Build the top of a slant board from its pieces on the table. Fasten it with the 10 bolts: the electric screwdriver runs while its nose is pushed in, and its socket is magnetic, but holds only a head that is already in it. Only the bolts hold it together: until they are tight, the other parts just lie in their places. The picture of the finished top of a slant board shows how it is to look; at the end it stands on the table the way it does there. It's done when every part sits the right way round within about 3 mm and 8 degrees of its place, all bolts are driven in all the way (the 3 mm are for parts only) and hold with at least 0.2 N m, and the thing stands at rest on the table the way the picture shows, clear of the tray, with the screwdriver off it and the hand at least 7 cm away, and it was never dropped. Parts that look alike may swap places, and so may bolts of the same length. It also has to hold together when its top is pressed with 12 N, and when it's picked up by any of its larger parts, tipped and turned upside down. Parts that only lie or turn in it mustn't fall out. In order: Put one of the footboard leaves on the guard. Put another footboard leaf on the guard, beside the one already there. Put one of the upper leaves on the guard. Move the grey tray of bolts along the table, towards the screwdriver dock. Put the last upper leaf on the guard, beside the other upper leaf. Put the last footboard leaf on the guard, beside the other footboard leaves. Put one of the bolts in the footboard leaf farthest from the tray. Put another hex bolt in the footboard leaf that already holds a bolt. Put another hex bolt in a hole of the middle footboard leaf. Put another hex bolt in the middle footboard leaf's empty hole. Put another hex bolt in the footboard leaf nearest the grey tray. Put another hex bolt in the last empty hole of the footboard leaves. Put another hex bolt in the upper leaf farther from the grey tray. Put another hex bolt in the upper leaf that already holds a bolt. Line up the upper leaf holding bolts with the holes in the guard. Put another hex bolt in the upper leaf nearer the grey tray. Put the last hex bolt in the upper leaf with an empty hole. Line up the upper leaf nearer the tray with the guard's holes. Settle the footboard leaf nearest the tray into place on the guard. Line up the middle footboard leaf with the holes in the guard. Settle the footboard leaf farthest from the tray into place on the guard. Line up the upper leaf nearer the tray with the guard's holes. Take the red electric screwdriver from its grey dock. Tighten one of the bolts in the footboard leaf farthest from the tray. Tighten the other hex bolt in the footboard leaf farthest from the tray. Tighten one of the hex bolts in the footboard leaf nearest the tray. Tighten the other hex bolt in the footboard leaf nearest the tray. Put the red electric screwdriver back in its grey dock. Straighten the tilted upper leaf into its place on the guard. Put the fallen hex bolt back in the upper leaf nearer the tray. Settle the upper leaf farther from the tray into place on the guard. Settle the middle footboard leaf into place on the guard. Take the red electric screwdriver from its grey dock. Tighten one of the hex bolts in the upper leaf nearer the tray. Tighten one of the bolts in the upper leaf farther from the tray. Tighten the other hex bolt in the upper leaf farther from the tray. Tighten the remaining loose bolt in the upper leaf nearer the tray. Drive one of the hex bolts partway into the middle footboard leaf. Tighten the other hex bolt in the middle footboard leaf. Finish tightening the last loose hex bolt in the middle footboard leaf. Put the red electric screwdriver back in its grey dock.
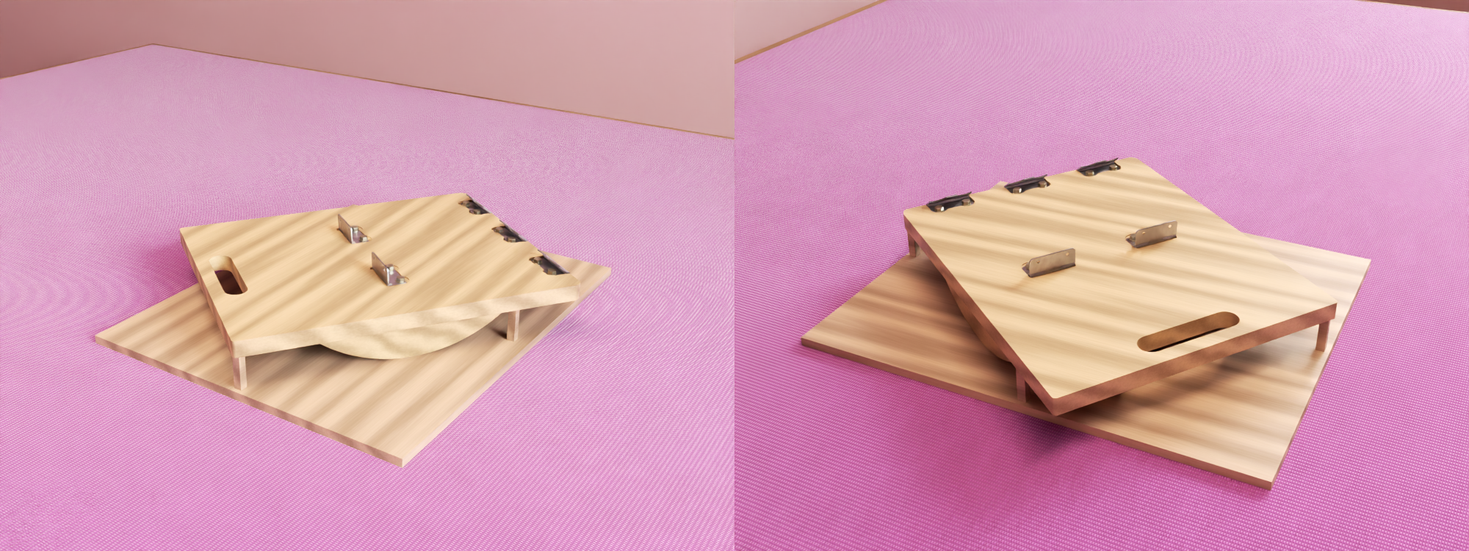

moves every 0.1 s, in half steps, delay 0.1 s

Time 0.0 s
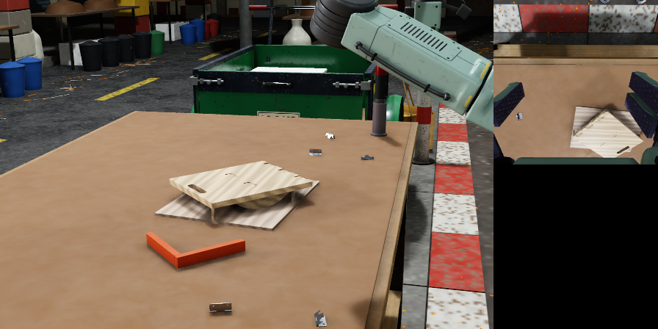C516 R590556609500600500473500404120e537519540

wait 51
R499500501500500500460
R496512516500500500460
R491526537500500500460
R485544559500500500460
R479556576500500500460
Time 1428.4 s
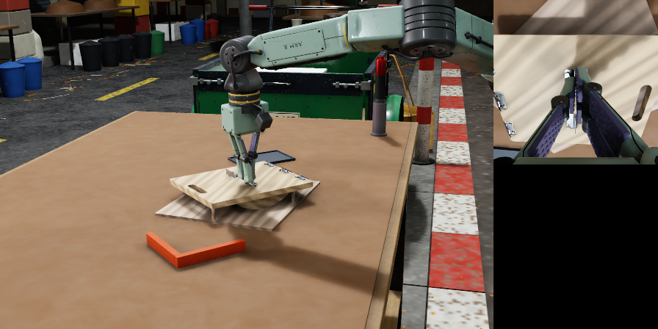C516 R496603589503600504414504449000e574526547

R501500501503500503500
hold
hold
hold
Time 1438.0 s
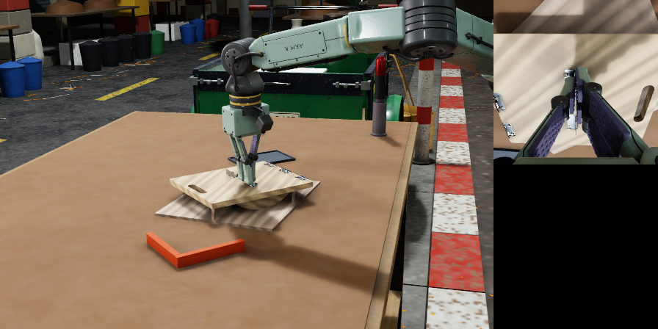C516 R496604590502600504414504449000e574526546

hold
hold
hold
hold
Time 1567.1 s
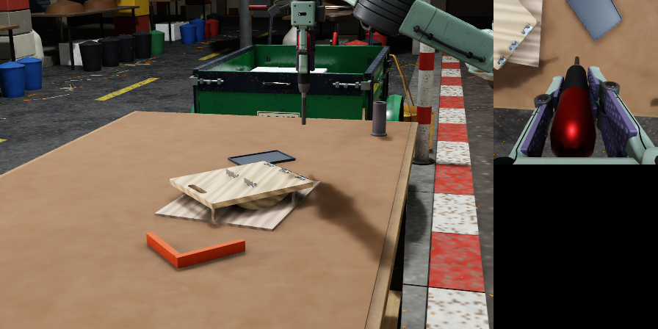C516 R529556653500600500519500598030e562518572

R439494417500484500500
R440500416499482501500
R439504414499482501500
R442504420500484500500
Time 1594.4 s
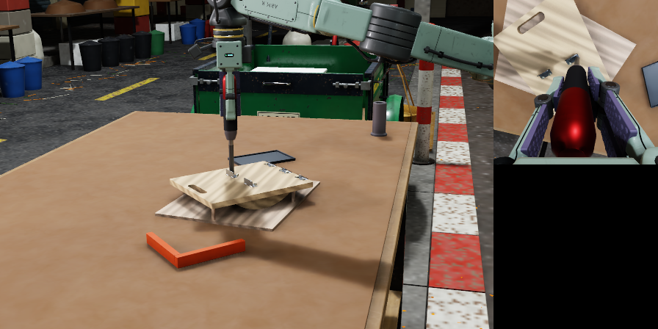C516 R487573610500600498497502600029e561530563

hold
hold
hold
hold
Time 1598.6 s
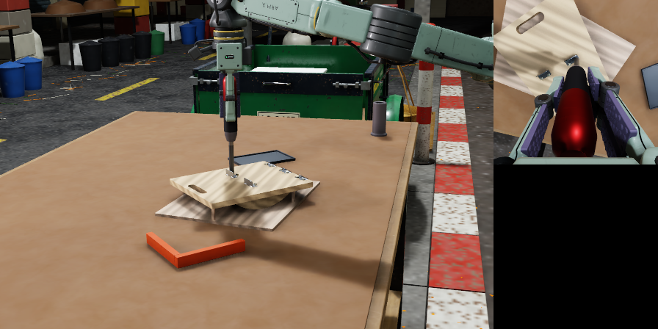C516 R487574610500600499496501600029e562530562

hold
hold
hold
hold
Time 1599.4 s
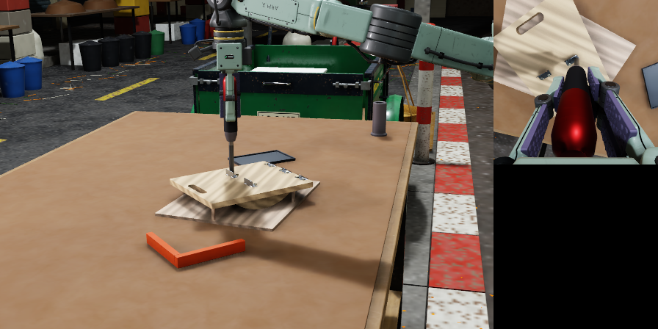C516 R487574610499600498496502600029e561530563

hold
hold
hold
hold
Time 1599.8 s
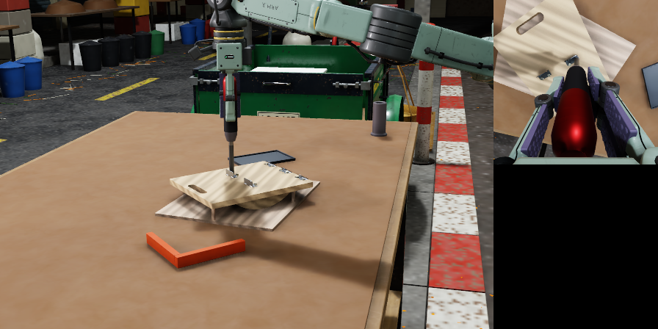C516 R487574610499600498496502600029e561530563

hold
hold
hold
hold
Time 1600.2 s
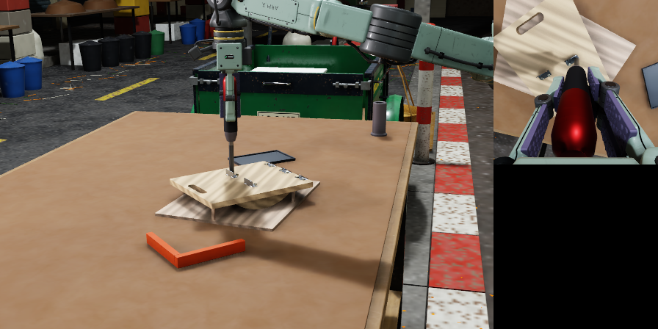C516 R487574610499600498496502600029e561530563

hold
hold
hold
R500510500
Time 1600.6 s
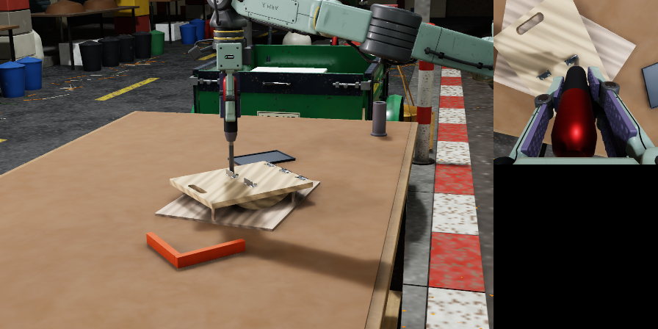C516 R487574610499600498496502600029e561530563

R500504500
R501502501
R501504501
R501506501500500497500
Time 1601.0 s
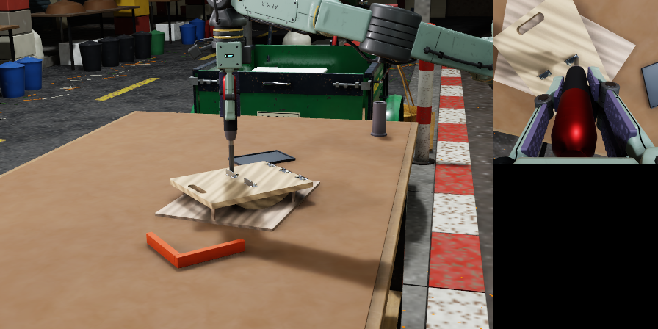C516 R487574610500600498496502600029e561530563

hold
hold
hold
hold
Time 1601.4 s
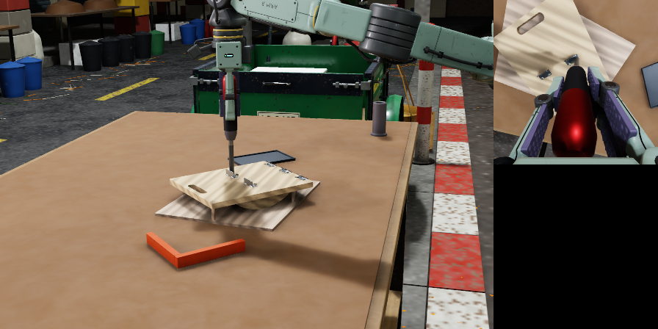C516 R487574610500600498496502600029e561530563

hold
hold
hold
hold
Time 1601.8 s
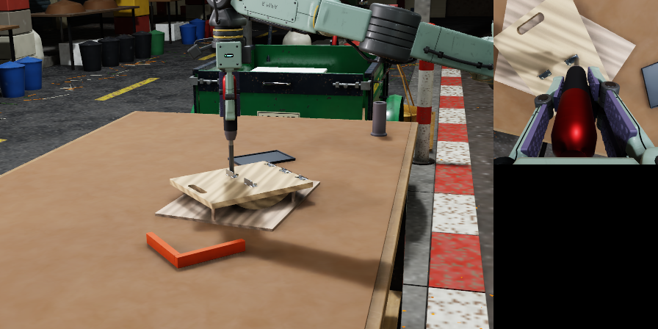C516 R487574610500600498496502600029e561530563

R500506500
hold
R501506499
hold
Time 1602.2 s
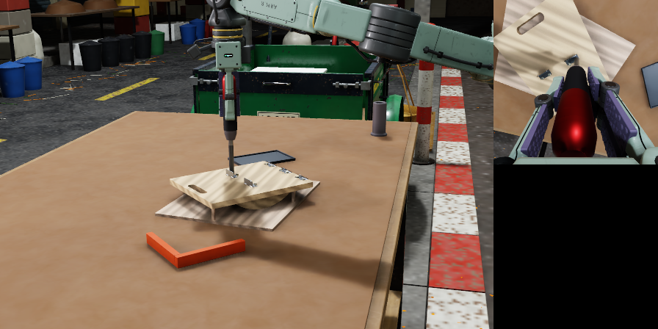C516 R487574610500600498496502600029e561530563

hold
hold
hold
hold
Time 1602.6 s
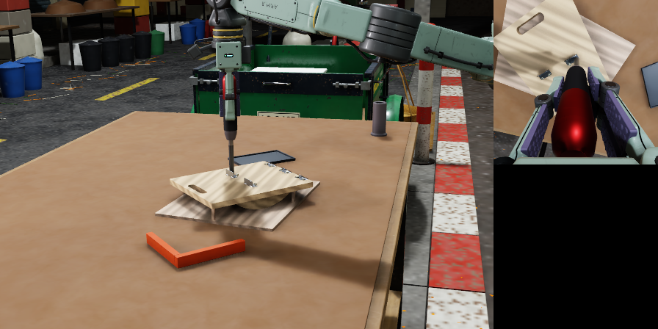C516 R487574610500600499496501600029e561530563

hold
hold
hold
hold
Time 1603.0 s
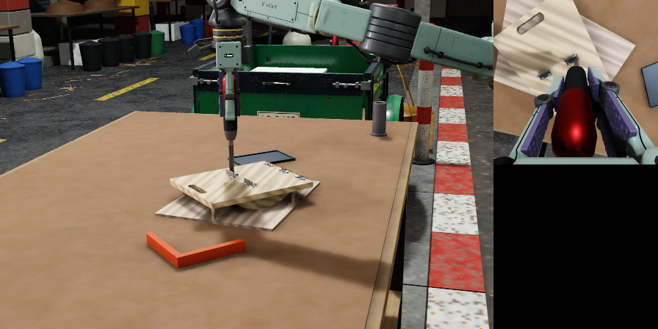C516 R487574610500600499496501600029e561530563

hold
hold
hold
hold
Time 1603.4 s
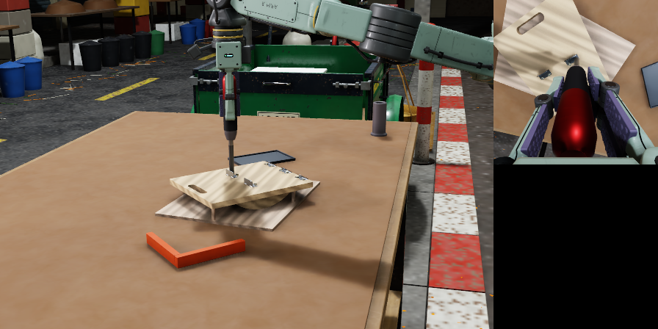C516 R487574610500600499496501600029e561530563

hold
hold
hold
hold
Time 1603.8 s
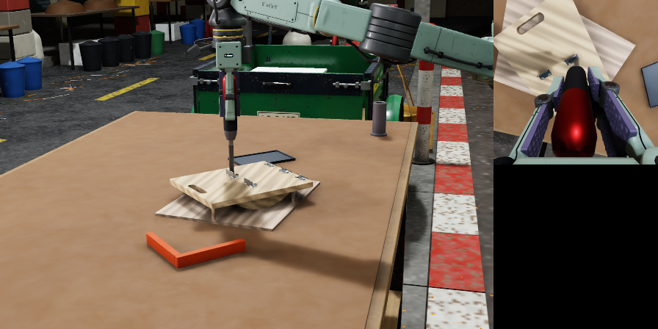C516 R487574610500600499496501600029e561530563

hold
hold
hold
hold
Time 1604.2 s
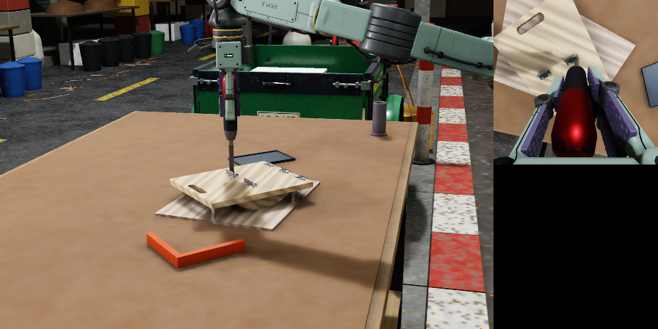C516 R487574610500600499496501600029e561530563

hold
hold
hold
hold
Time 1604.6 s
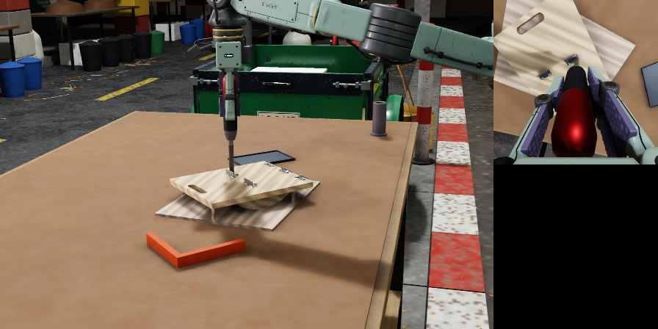C516 R487574610500600499496501600029e561530563

hold
hold
hold
hold
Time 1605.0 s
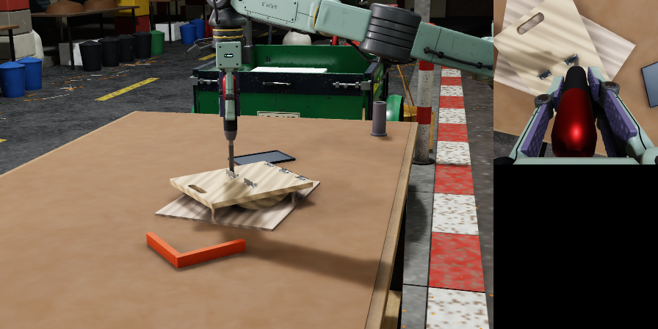C516 R487574610500600499496501600029e561530563

hold
hold
hold
hold
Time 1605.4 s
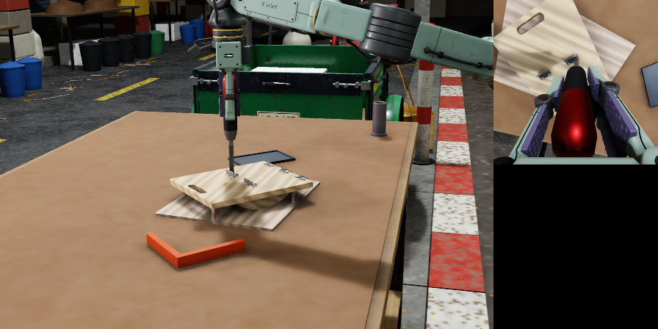C516 R487574610500600499496501600029e561530563

hold
hold
hold
hold
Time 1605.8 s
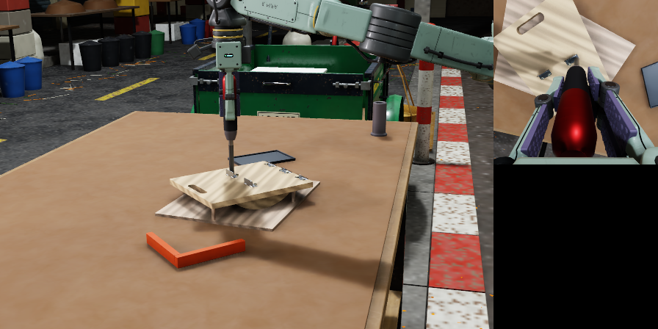C516 R487574610500600499496501600029e561530563

hold
hold
hold
hold
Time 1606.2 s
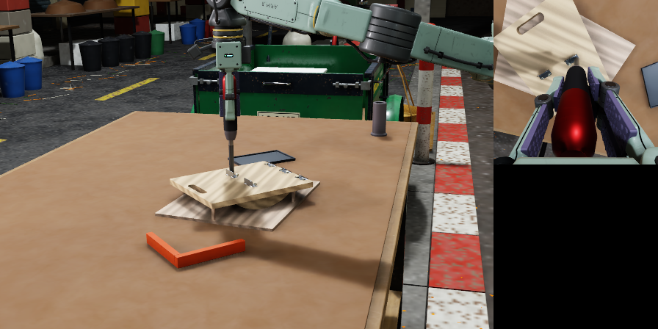C516 R487574610500600499496501600029e561530563

hold
hold
hold
hold
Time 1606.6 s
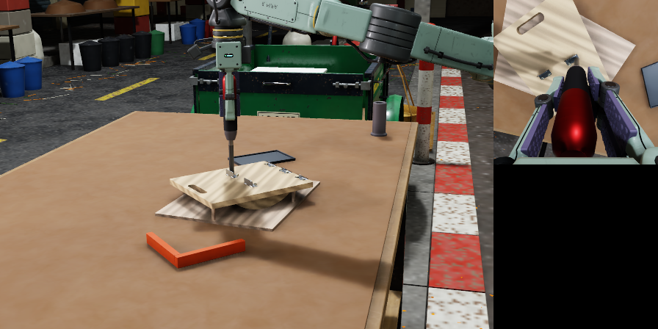C516 R487574610500600499496501600029e561530563

hold
hold
hold
hold
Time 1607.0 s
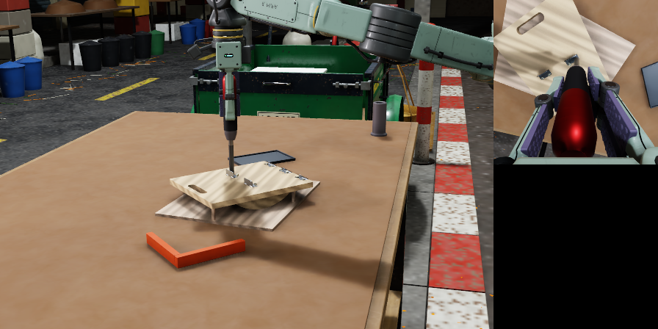C516 R487574610500600499496501600029e561530563

hold
hold
hold
hold
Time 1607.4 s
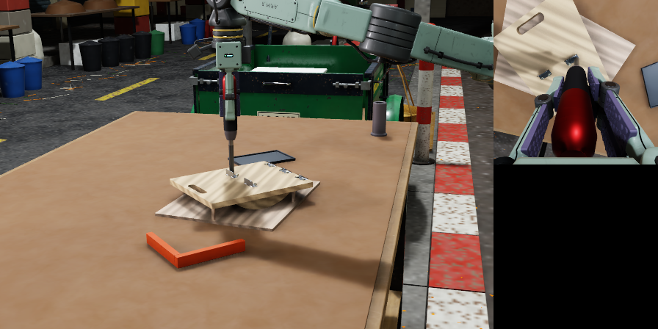C516 R487574610500600499496501600029e561530563

hold
hold
hold
hold
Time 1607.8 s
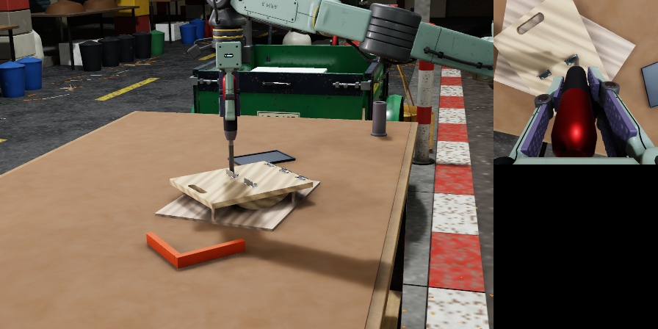C516 R487574610500600499496501600029e561530563

hold
hold
hold
R501508499
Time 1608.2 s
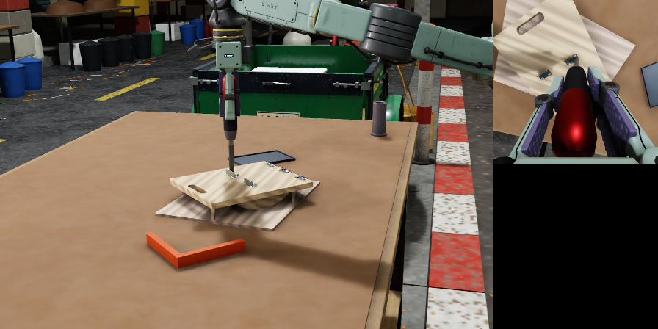C516 R487574610500600499496501600029e561530563

R501506499
R501502499
R501498499
R501496499
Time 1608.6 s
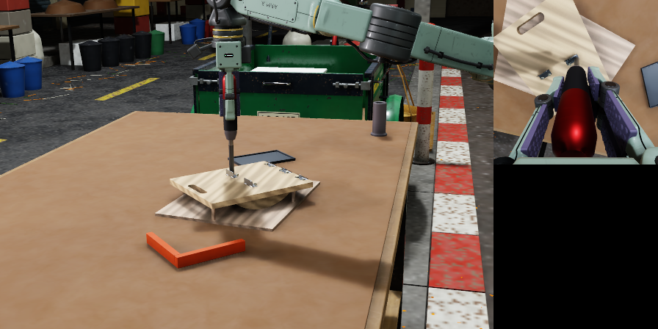C516 R487573610500600499496501600029e561530563

R501496499
R501494499
R501492499
R501488499
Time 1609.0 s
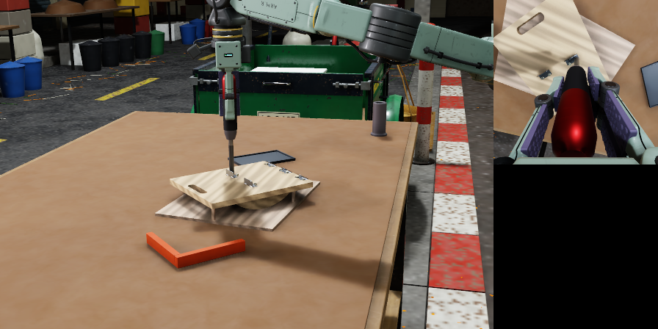C516 R487573610500600499496501600029e561530563

R501482501
R501478501
R501478501
R500478500
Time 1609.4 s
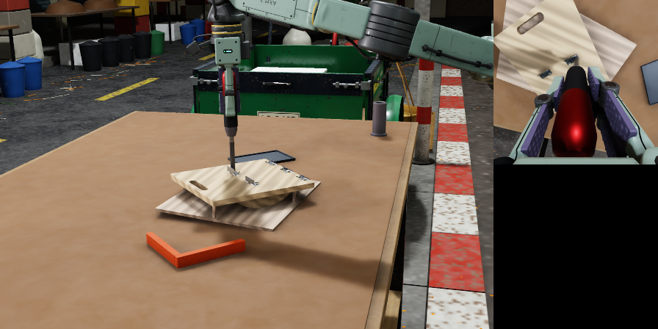C516 R487571610502600498496502600029e561529564

R500480500
R500488500
R510496502
R530496505
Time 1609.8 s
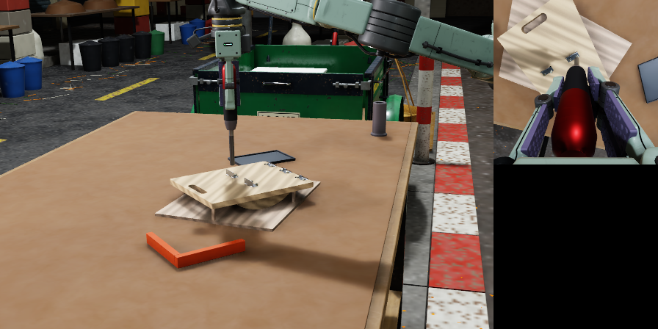C516 R487568610501600498496502600029e561527565

R556496506
R583498508e532502444
R597498508
R602498510
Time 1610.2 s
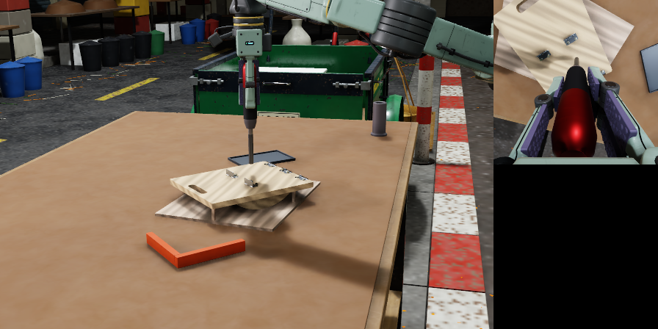C516 R501568612500600498496502600029e566527557

R589496508
R569498508
R544498505
R521500502
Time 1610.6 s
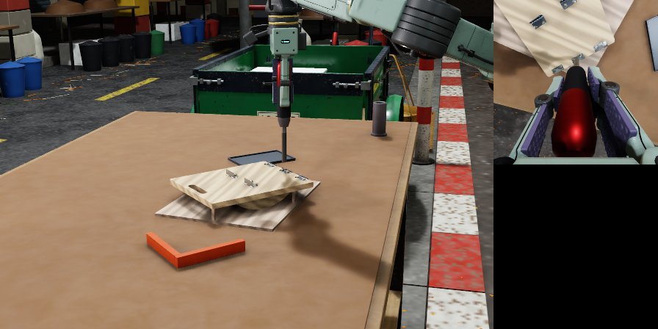C516 R517568613500600498497502600029e573526547

R506498500
hold
hold
hold
